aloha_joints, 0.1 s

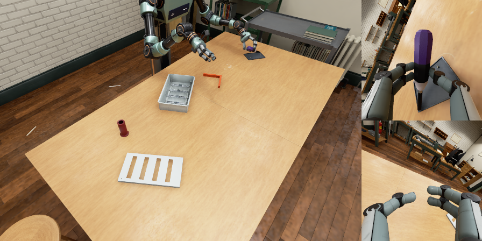R joints 30 29 106 16 -67 74, 701 -399 326, 92 -14 -36, 6 -87 49, 20, tips 0 -19 129, 12 18 131, -12 18 131. L joints 0 32 97 61 -39 -2, 611 324 71, 82 -35 -46, -56 -31 -77, 24, tips 0 21 146, 12 -20 147, -12 -21 146. Torso joints 651. Base. Camera 1200 -1226 877, -45 52 -72, 76 65 -1
[0.003, 0.567, 1.698, 1.064, -0.672, -0.033, 0.19, 0.000, 0.021, 0.146, 0.012, -0.020, 0.147, -0.012, -0.021, 0.146, 0.524, 0.509, 1.842, 0.279, -1.161, 1.283, 0.15, 0.000, -0.019, 0.129, 0.012, 0.018, 0.131, -0.012, 0.018, 0.131, 0.651, 0.000, 0.000, 0.000]

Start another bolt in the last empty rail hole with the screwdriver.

[-0.056, 0.530, 1.702, 1.083, -0.497, -0.093, 0.08, 0.000, -0.003, 0.135, 0.012, -0.002, 0.139, -0.012, -0.003, 0.139, 0.524, 0.509, 1.842, 0.279, -1.161, 1.283, 0.15, 0.000, -0.018, 0.129, 0.012, 0.017, 0.131, -0.012, 0.017, 0.131, 0.651, 0.000, 0.000, 0.000]
